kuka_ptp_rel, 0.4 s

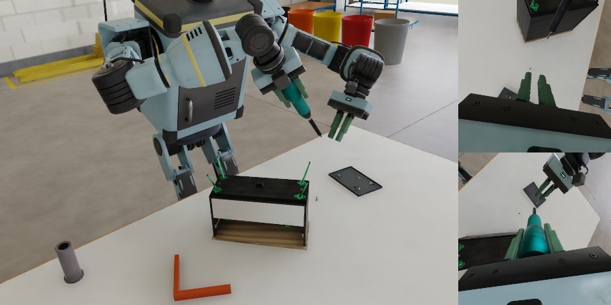R joints 108 32 -74 94 -74 75 -82, 507 -36 369, 2 57 -82, 57 67 48, 36. L joints 74 40 -54 97 -91 79 -34, 501 136 202, -1 -56 -83, -99 -13 10, 14. Torso joints 468. Base. Camera 1143 -685 716, -72 50 -48, 60 80 -7

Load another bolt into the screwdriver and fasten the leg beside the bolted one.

R: PTP_REL {A1 6.97, A2 -6.18, A3 -3.64, A4 -7.88, A5 -1.35, A6 10.99, A7 0.58}
R: GRIP(0.0)
L: PTP_REL {A1 -1.36, A2 2.15, A3 -4.86, A4 -0.53, A5 -8.47, A6 2.36, A7 19.31}
L: GRIP(10.4)
